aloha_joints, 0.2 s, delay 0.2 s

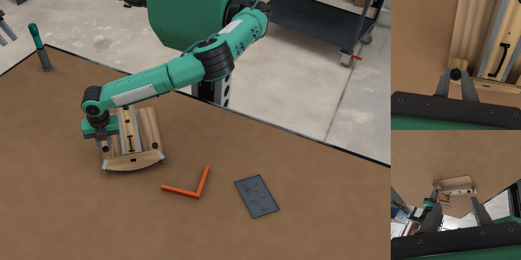R joints 115 73 -101 82 -46 95 -103, 560 -460 326, 0 63 -77, -88 -37 -31, 56. L joints 104 7 -118 75 -68 67 -78, 653 -24 93, 1 -4 -100, -66 75 -3, 21. Torso joints 544. Base. Camera 1225 630 1034, -60 -33 -73, -47 88 0
[1.812, 0.119, -2.067, 1.306, -1.179, 1.163, -1.361, 0.19, 2.004, 1.267, -1.755, 1.425, -0.804, 1.655, -1.795, 0.50, 0.544, 0.000, 0.000, 0.000]

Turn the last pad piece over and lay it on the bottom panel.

[1.806, 0.097, -2.079, 1.287, -1.188, 1.184, -1.371, 0.14, 2.052, 1.406, -1.718, 1.495, -1.057, 1.828, -1.968, 0.50, 0.544, 0.000, 0.000, 0.000]
